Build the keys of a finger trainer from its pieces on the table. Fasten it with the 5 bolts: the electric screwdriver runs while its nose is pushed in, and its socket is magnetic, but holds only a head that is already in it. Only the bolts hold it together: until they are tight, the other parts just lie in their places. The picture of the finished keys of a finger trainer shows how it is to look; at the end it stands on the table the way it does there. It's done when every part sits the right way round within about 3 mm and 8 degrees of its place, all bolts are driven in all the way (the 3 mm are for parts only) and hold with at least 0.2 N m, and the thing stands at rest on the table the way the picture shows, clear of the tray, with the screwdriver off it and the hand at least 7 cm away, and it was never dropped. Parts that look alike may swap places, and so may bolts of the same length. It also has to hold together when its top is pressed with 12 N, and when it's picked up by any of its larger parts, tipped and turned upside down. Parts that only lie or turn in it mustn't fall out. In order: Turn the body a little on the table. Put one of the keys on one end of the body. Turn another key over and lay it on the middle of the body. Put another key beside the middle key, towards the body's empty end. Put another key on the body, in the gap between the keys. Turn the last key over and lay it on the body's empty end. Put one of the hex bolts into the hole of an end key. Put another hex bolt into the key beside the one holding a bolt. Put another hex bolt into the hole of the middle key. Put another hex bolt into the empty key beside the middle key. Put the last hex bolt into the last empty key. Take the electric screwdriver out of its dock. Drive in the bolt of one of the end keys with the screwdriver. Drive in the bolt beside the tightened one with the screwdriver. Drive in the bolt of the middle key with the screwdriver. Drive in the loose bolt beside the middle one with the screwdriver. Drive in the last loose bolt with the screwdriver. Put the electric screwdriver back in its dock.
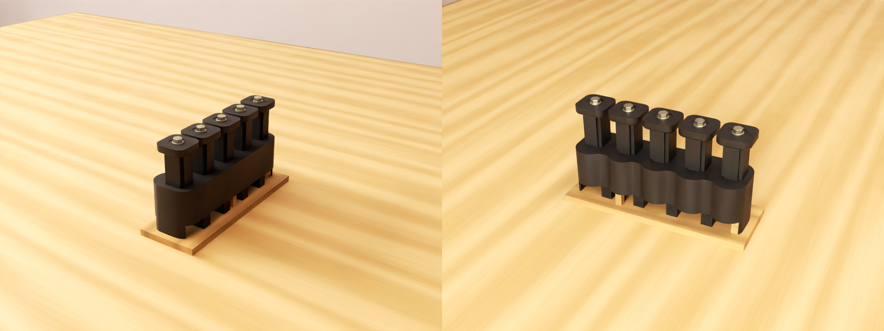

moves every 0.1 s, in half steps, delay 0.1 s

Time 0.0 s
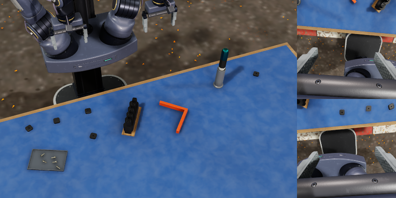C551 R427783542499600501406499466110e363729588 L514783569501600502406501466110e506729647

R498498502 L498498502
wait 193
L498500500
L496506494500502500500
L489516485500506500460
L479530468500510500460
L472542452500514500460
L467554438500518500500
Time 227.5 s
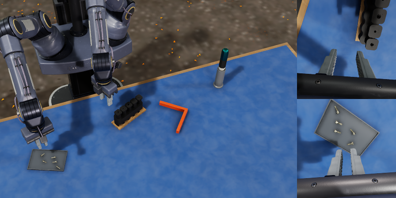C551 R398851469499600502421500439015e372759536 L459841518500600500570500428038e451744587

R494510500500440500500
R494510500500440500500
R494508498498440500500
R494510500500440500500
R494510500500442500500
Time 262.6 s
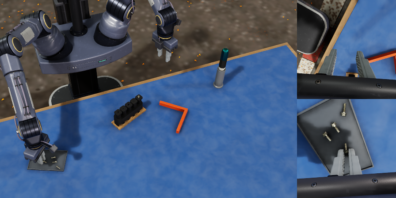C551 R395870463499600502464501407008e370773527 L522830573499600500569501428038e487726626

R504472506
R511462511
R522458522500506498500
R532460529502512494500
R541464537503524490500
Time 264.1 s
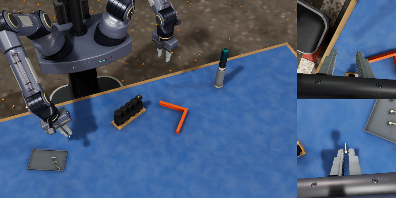C551 R424852486537593507411537473008e368755539 L522830573499600500569501428038e487726626

R550486542528550480500
R552484542530550479500
R550484542532548479500
R550484542534546479500
R548484542535544481500
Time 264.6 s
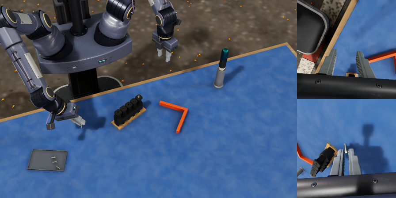C551 R437849496556582510418552524008e367752541 L522830573499600500569501428038e487726626

R548484542539544481500
R548482542539542481500
R550482542543540480500
R552482542543538482500
R549484540545536482500
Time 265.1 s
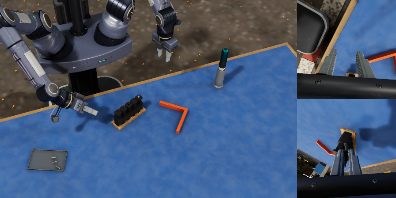C551 R450845507573568512446546570008e365752542 L522830573499600500569501428038e487726626

R549484540547536482500
R549486540549534482500
R552486542549530482500
R551490540543526484500
R551492538537522487500
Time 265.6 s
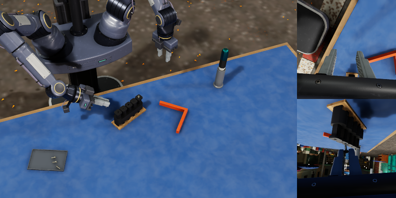C551 R463841517585551513476516596008e364755539 L522830573499600500569501428038e487726626

R553496534527514490500
R553500530518508495500
R546506522508504497500
R535510515
R521510506
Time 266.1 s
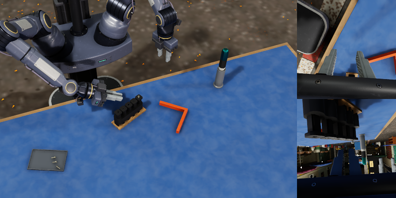C551 R476842525589543513486500599008e368762533 L522830573499600500569501428038e487726626

R512506503
hold
hold
hold
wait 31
R506498504
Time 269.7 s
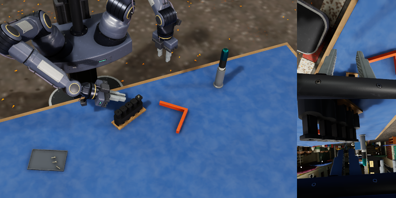C551 R479843525589543513486500599008e369765531 L522830573499600500569501428038e487726626

R520498504
R537500507502502500500
R547504508504502500500
R545504506504502500500
R533504505502502500500
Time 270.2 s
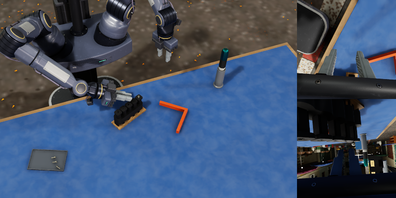C551 R487844526589543513486498599008e374767530 L522830573499600500569501428038e487726626

R516502505
hold
hold
R498498500
hold
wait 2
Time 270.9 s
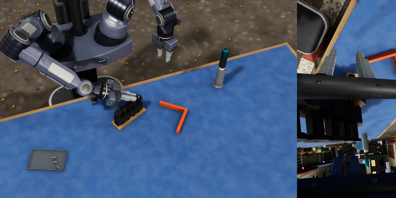C551 R490844527590543512487498599008e377769529 L522830573499600500569501428038e487726626

R500502502
R500504502
R502504502
hold
R500500504
R500500502
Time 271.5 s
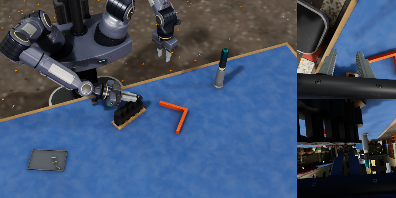C551 R491845527590543512487498599008e377770528 L522830573499600500569501428038e487726626

R500500500502500496500
R500500500501500492500
R498500502501500490500
R496500502503500486500
R496500502503500482500
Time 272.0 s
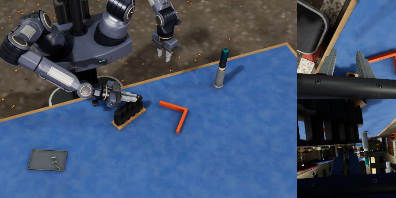C551 R491846527591539513487498599008e375774526 L522830573499600500569501428038e487726626

R496500502502500480500e462568479
R496498502503500482500
R494498500503500482500
R494498500503500484500
R496502500501500488500
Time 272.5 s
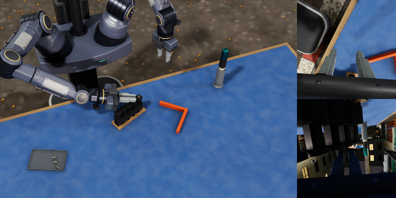C551 R490845527596523513487497599008e367789522 L522830573499600500569501428038e487726626

hold
R500502502
R500504502
hold
hold
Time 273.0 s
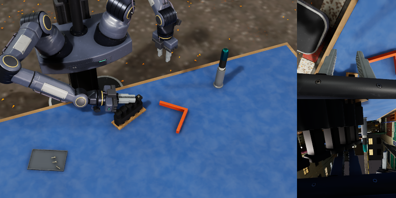C551 R490846527597518514487498599008e365794521 L522830573499600500569501428038e487726626

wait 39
R498498502500500500514
R498498502500500500509
hold
hold
hold
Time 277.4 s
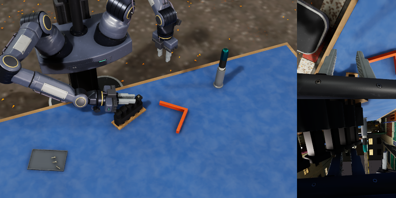C551 R490846527597518514487497599017e365794521 L522830573499600500569501428038e487726626

hold
hold
R494494500
R484486497500500500496
R465476487
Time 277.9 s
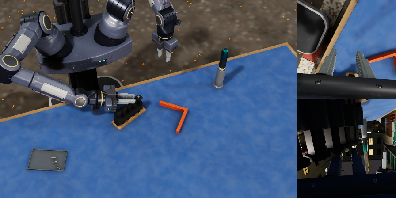C551 R489846526597518514487497599013e365793521 L522830573499600500569501428038e487726626

R450468476
R435470461500500504500
R425480446499500510500
R423488436496500520500
R424496432495500533500
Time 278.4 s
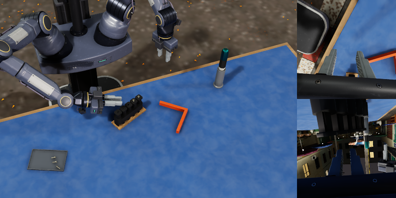C551 R474840517596523513487497599013e359778527 L522830573499600500569501428038e487726626

R426504430496500545500
R424510428494500553500
R420514426492500555500
R418516426491500557500
R418522428493500557500
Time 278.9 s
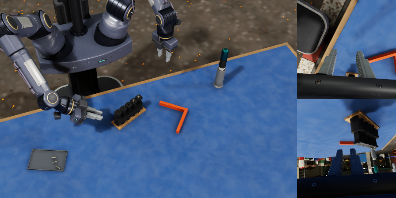C551 R451843496575565511488497599013e370755538 L522830573499600500569501428038e487726626

R420526428493500557500
R418532430493500557500
R418534430491500559500
R422538434491500557500
R422542432491500557500
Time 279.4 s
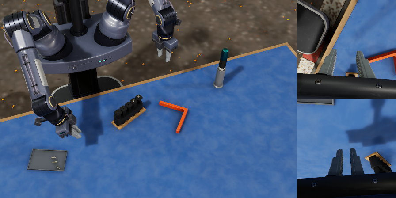C551 R431850479539592506490498599013e382754539 L522830573499600500569501428038e487726626

R425546436492500551500
R427548438493500543500
R442548451496500530500
R459548465498498520500
R478540482
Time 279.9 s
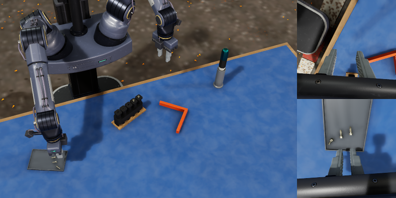C551 R413861464503600501491499600013e395766532 L522830573499600500569501428038e487726626

R492528495498500504500
hold
R500504502
R500500502
hold
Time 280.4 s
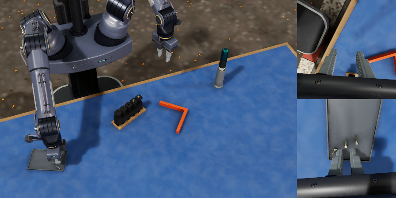C551 R411866462500600501491499600013e397771530 L522830573499600500569501428038e487726626

hold
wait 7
R500500502500498500500
R500504502500496500500
R502508502500496500500
R500510502
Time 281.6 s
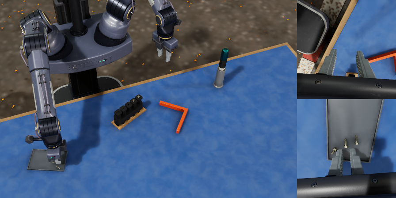C551 R412867462500600501489499599013e397772530 L522830573499600500569501428038e487726626

R500510502
R498508502
R500506502
hold
R498502502
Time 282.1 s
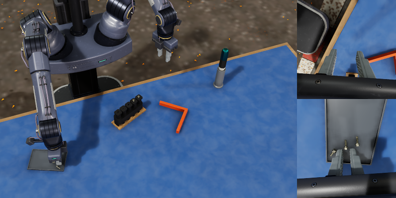C551 R412869462500600501489499599013e397773529 L522830573499600500569501428038e487726626

R494500500
R490500501
R492498501
R494498500
R498498500
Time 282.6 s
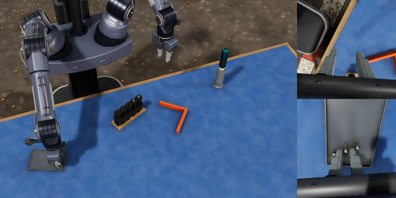C551 R410870462500600501489499599013e396773529 L522830573499600500569501428038e487726626

hold
R500502502
R500504502
R500504502
R500498502
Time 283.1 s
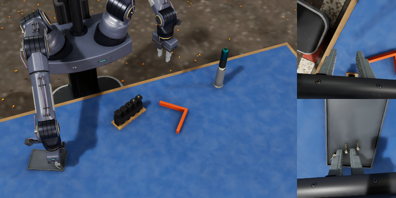C551 R410870462500600501489499599013e396773529 L522830573499600500569501428038e487726626

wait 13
R498498502
hold
R496498502500500500487
hold
hold
hold
hold
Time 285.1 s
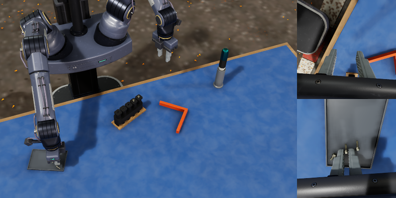C551 R410870462500600501489499599008e396773529 L522830573499600500569501428038e487726626

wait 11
R500492502
R500484502
R507468511
R516452523
R531444542500500496500
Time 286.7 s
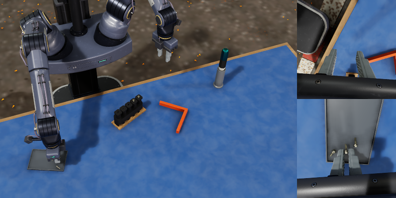C551 R411866464500600501489499599008e396771530 L522830572499600500569501428038e487726626

R547448558499500492500
R560456571501502482500
R564464575502504472500
R566470577501504462500
R571470579502504452500
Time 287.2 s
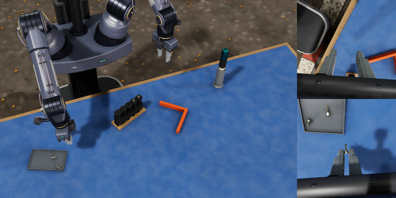C551 R427854481519598500491502600008e393752542 L522830573499600501569501428038e487726626

R573472578502506448500
R570472575504506448500
R572472576504506446500
R570470577504504446500
R570470577504504446500
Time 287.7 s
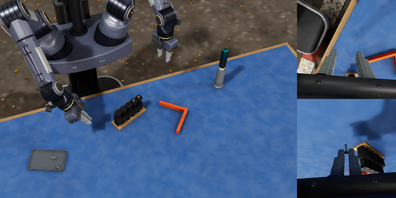C551 R447847501562579500497502600008e374747546 L522830573499600500569501428038e487726626

R572472574504504446500
R572478570504504450500
R576482568504504455500
R573490556503502466500
R561500537502502478500
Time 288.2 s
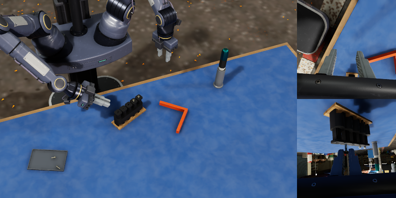C551 R464842518586550500500500600008e359758538 L522830573499600500569501428038e487726626

R546506520501500486500
R529506508
R514504503
hold
R500500502
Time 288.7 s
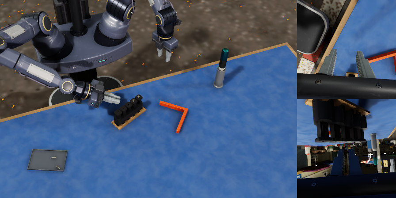C551 R473843521590543500500500600008e354775529 L522830573499600500569501428038e487726626

hold
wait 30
R504500502
R516500501
R530500502
R544502502
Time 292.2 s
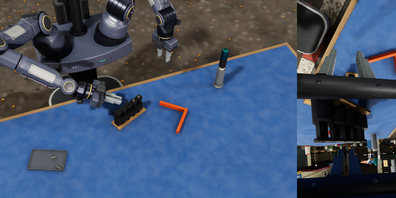C551 R477844521590543500500499600008e357776528 L522830573499600500569501428038e487726626

R546504502
R536504501
R520502500
R506500502500502500500
hold
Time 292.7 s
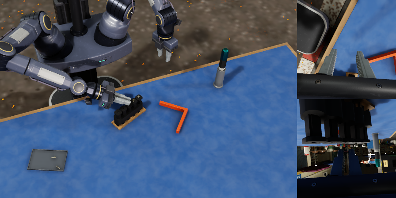C551 R485845521590543500501499600008e363780525 L522830573499600500569501428038e487726626

R498500502
hold
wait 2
R500500502
R502502502
R502504502
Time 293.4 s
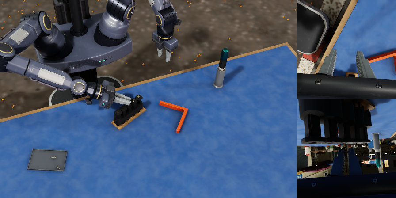C551 R485845521590543499501499600008e363782525 L522830573499600500569501428038e487726626

R502502502
hold
R500500502
R500500500500500496500
R500500500501498492500
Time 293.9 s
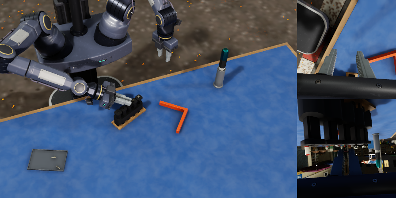C551 R485846521590543499501499600008e362784524 L522830573499600500569501428038e487726626

R498502502501498490500
R498500504499500488500
R498500504499500484500
R498498502501500482500
R498500502500500480500
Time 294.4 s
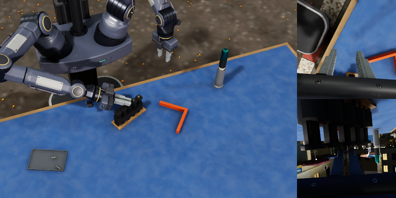C551 R485846521594533500500499600008e355799522 L522830573499600500569501428038e487726626

R496500502500500480500
R496500502501500482500
R496500502499500486500
R498502502499500492500
hold
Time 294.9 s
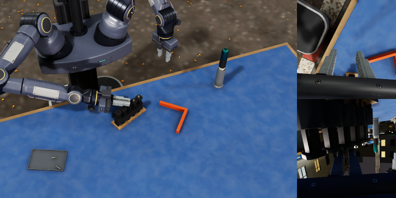C551 R484846521598519500500499600008e350814524 L522830573499600500569501428038e487726626

hold
hold
hold
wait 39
R500500500500500500514
R500500500500500500509
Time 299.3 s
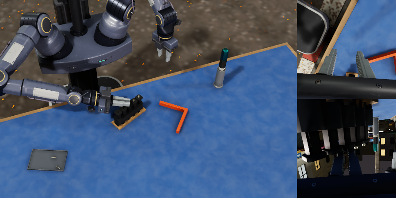C551 R484846521598518500500499600008e350815524 L522830573499600500569501428038e487726626

hold
hold
R498498502
hold
hold
